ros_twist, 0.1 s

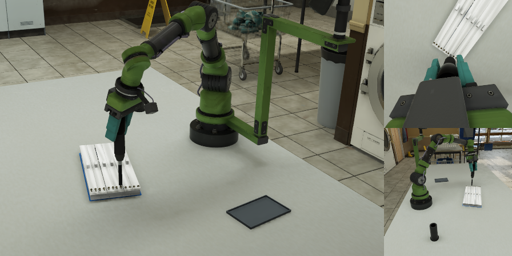R 450 218 954, 15 -26 -95, -86 -50 0, 37. Camera 950 1445 1538, -47 -79 -40, -87 50 3

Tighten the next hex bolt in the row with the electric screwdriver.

twist: {linear: {x: 0.000, y: 0.000, z: 0.000}, angular: {x: 0.00, y: 0.00, z: 0.00}}
gripper: {position: 0.000}
